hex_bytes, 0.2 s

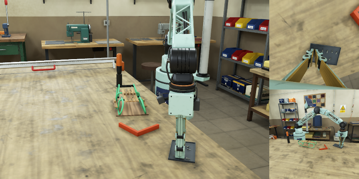R 173 518 904, 3 100 0, 22 -1 98, 6. Base. Camera 547, 0 30 95, 100 -1 0

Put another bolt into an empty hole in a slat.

85E88A6DD7FB7AA7DDFFE800800800
